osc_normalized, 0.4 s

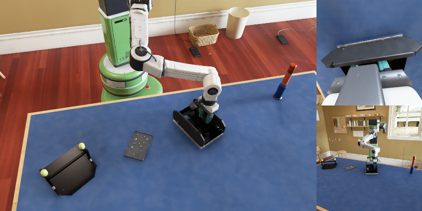R 908 45 808, 0 0 -100, 99 11 0, 42. Base. Camera 1489 -558 1819, -57 33 -75, 49 87 0

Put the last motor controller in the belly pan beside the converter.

[0.002, -0.005, -0.023, 0.000, 0.000, 0.000, 0.31, 0.000, 0.000, 0.000]
